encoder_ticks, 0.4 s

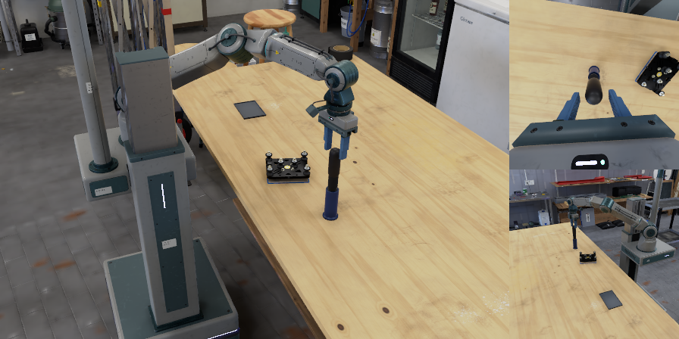R joints 117 57 -47 53 39 83 104, -420 -464 233, 0 0 -100, 98 22 0, 54. Torso joints 497. Base. Camera -1564 210 1006, 79 -30 -54, -36 -93 -1
3379,2701,1508,2646,2489,2992,3236,54,497,0,0,2048

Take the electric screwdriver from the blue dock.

3370,2723,1520,2694,2500,2932,3221,54,497,0,0,2048
